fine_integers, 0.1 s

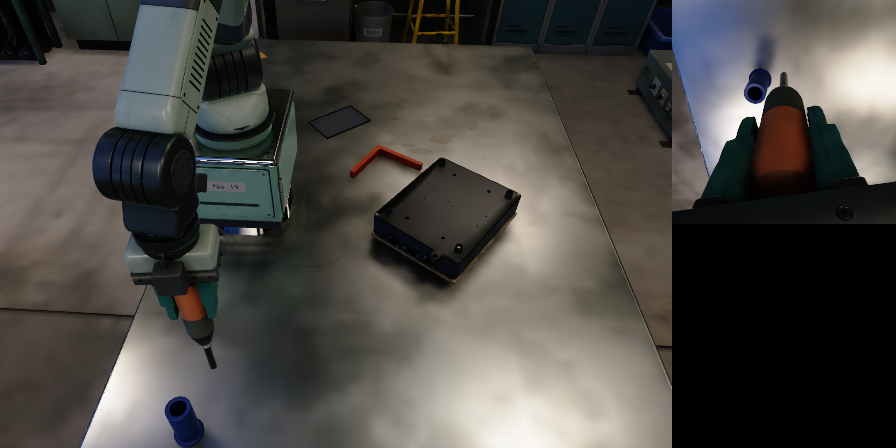R 53 -494 294, 0 1 -100, 99 13 0, 37. Camera 266 -872 831, -5 70 -71, 100 7 -1
5345,-49438,29397,-20702,-23539,-27,3693

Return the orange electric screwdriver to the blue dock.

1954,-52391,28597,-21906,-22425,-32,0
